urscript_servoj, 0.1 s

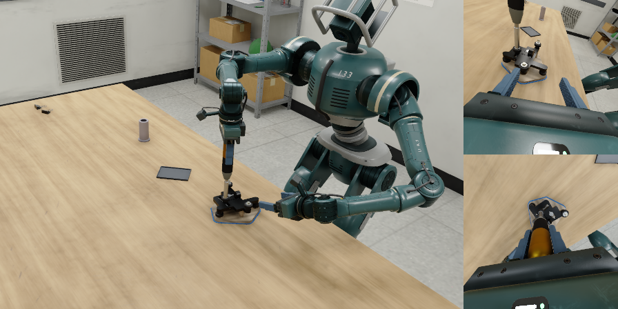R joints 95 4 -89 59 -86 94 -95, 544 7 209, 0 0 -100, -49 -87 0, 34. L joints 39 50 -51 88 -51 62 -84, 462 141 98, 0 -93 -37, -100 0 0, 80. Torso joints 354. Base. Camera 1401 1041 948, -57 -67 -48, -78 62 6
servoj([1.6583, 0.0647, -1.5556, 1.0310, -1.5024, 1.6358, -1.6532]) # right
rq_move(176) # right
servoj([0.6787, 0.8785, -0.8953, 1.5305, -0.8986, 1.0802, -1.4719]) # left
rq_move(69) # left
set_torso([0.354])
set_base([0.000, 0.000, 0.0000])

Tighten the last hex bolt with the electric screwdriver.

servoj([1.6693, 0.0702, -1.5504, 1.0389, -1.4950, 1.6485, -1.6495]) # right
rq_move(252) # right
servoj([0.6787, 0.8795, -0.8953, 1.5326, -0.8989, 1.0792, -1.4710]) # left
